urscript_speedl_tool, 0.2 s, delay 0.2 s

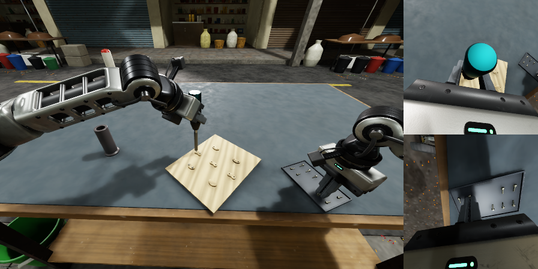R 321 363 229, 0 100 0, -31 0 95, 2. L -15 232 388, 44 71 56, 79 0 -61, 35. Base. Camera 378, 0 61 80, 100 0 0

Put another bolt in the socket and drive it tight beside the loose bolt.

speedl(in_tool([0.000, 0.000, 0.000, 0.00, 0.00, 0.00]), a=5) # right
rq_move(244) # right
speedl(in_tool([0.001, 0.002, -0.006, 0.00, 0.00, 0.00]), a=5) # left
rq_move(255) # left
set_base([0.000, 0.000, 0.00])
